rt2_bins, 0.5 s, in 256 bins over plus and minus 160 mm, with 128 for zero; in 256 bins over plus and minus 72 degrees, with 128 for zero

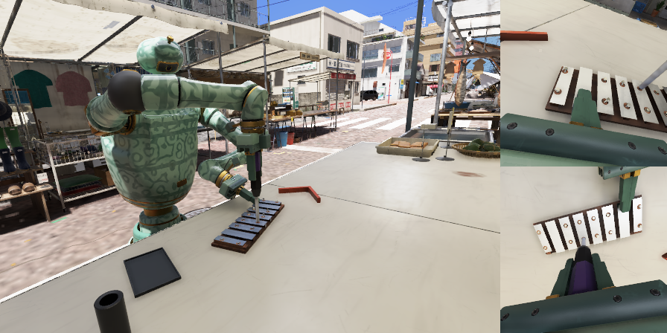R 571 -154 168, 0 0 -100, 1 100 0, 29. L 510 -34 33, 88 0 -47, 0 -100 1, 0. Base. Camera 874 -787 374, -43 87 -25, 90 44 -5

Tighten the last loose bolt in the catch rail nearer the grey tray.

0 128 128 127 128 128 128 212 128 128 128 128 128 128 255 128 128 128
